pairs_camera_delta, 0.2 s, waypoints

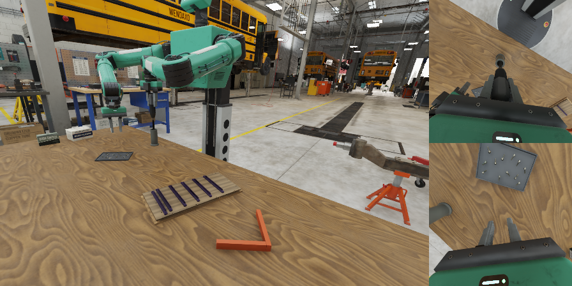R -524 -70 1023, -4 94 33, -83 15 -54, 30. L -341 -213 1050, -5 94 33, 93 16 -34, 30. Base. Camera 1155, 4 -94 -33

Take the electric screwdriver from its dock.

R: position x=+0 y=+0 z=+0 rotation rx=+0.1 ry=+0.0 rz=+0.0 | L: position x=+1 y=-33 z=-12 rotation rx=+0.0 ry=+0.1 rz=+0.0 grip=-10 | base forward=+0 left=+0 turn_left=+0.0
